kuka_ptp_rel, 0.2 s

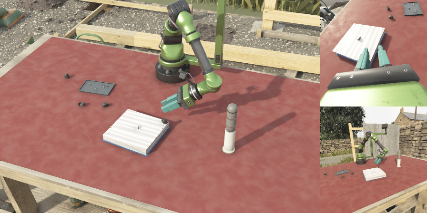R joints -24 42 23 107 -99 106 -61, 367 104 87, 30 -81 -50, -94 -35 2, 28. Camera 1654 614 1116, -74 -31 -60, -37 93 -2

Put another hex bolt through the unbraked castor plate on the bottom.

PTP_REL {A1 4.54, A2 1.67, A3 -2.05, A4 -5.70, A5 6.85, A6 8.96, A7 -0.68}
